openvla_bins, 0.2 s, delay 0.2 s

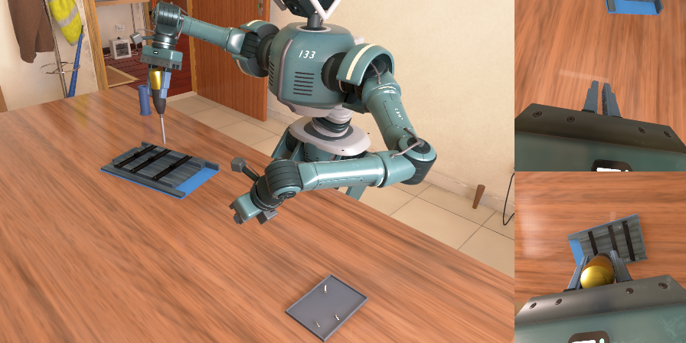R -282 -222 1175, -19 96 22, -84 -28 46, 37. L -35 103 955, -40 43 81, 75 -35 56, 9. Base. Camera 647, 2 -87 -50

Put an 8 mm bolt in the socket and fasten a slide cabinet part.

114 121 151 128 135 132 0 149 146 102 111 134 114 22 128 128 128
